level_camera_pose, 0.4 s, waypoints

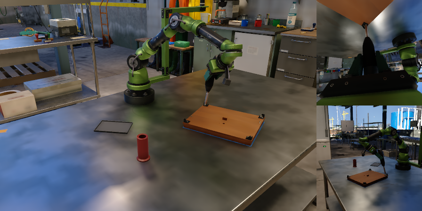R 235 344 1091, -19 68 71, -96 3 -29, 39. Camera 534, -1 40 91, 100 2 0
R559586523481568571404503471039

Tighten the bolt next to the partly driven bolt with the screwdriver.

R559586523480567572404503471030
